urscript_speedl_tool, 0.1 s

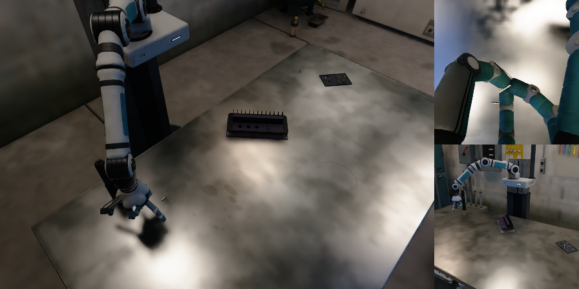R -284 911 481, 0 100 0, 13 0 99, 0, tips 0 -7 132, 93 -30 143, 5 6 133, -5 6 133, -94 -30 143. Base. Camera 973, -1 76 65, 100 1 0

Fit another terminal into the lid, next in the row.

speedl(in_tool([0.000, 0.002, -0.230, 0.00, 0.00, 0.00]), a=5)
rq_move(254)
set_thumb([0.000, 0.000, 0.000])
set_index([0.014, -0.001, -0.009])
set_middle([0.000, 0.000, 0.000])
set_ring([0.000, 0.000, 0.000])
set_little([-0.009, -0.002, -0.004])
set_base([0.000, 0.000, 0.00])
